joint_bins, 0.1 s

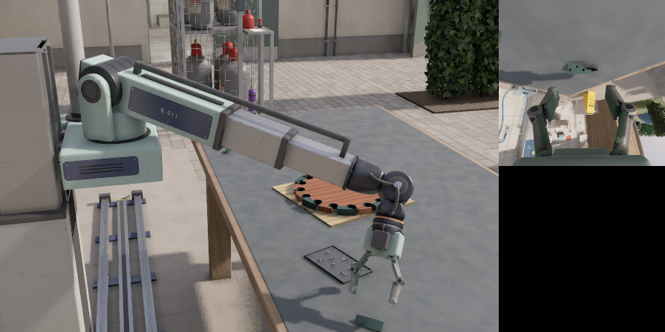R joints 34 76 130 129 -37 -82 -75, 541 -494 64, -38 -46 -80, 75 -66 2, 72. Torso joints 695. Base. Camera 83 -1375 728, 21 91 -37, 97 -22 -1

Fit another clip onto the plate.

128 127 128 128 128 129 128 192 128 128 128 128
